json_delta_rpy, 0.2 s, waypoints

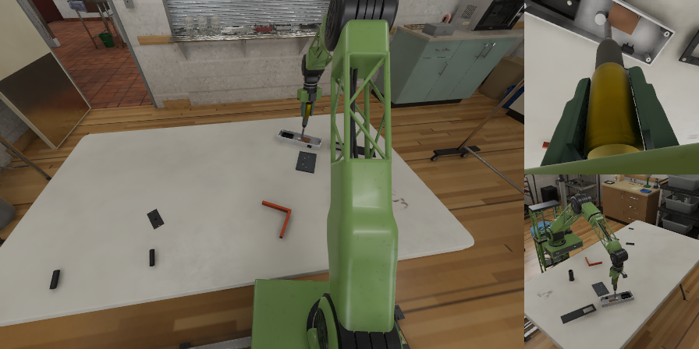R 956 -7 178, -14 -4 -99, 31 -95 -1, 35. Base. Head 2 48. Camera 19 197 747, 67 2 -74, 3 -100 0

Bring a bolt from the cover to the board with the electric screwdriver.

{"arm": {"position": {"x": 0.1, "y": -1.1, "z": 1.0}, "grip": 0.24}}
